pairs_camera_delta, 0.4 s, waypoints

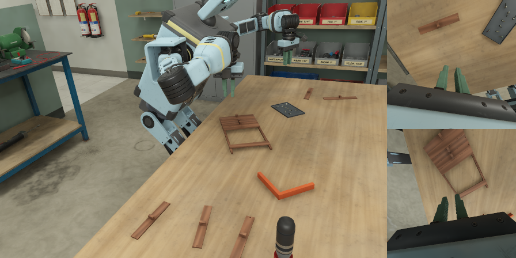R 142 -142 1252, 8 88 47, 96 6 -28, 18. L 496 -353 1659, 7 88 47, -84 31 -45, 17. Base. Camera 674, -7 -88 -47

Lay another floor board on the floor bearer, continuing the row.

R: position x=-64 y=+46 z=-95 rotation rx=+1.6 ry=+20.5 rz=+11.4 | L: position x=+0 y=+0 z=+0 rotation rx=+0.1 ry=+0.0 rz=+0.0 | base forward=+0 left=+0 turn_left=+0.0
